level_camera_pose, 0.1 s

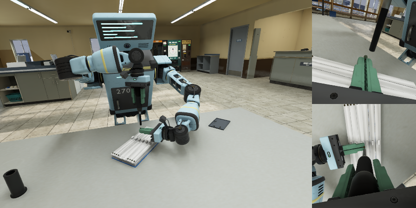R -95 222 711, -2 100 -5, -93 0 36, 34. L -88 382 701, -91 8 41, 41 0 91, 2. Base. Camera 474, -1 32 95, 100 4 0
R476556428498600495407500536034 L478595425409508541541500591002 B500500500

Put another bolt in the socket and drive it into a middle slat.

R476556427498600495407500536000 L478595425409508541541500591000
